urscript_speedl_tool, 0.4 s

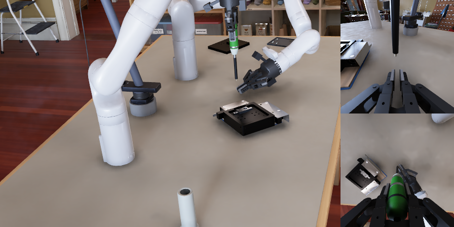R 155 596 1792, 2 100 -2, 27 1 96, 31. L 183 816 1803, -87 38 -31, -33 0 94, 10. Camera 851, -5 44 90, 99 12 0

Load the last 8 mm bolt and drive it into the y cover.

speedl(in_tool([-0.039, -0.097, -0.026, 0.01, 0.01, 0.68]), a=5) # right
rq_move(254) # right
speedl(in_tool([0.022, 0.051, -0.134, -0.01, -0.27, -0.13]), a=5) # left
rq_move(216) # left
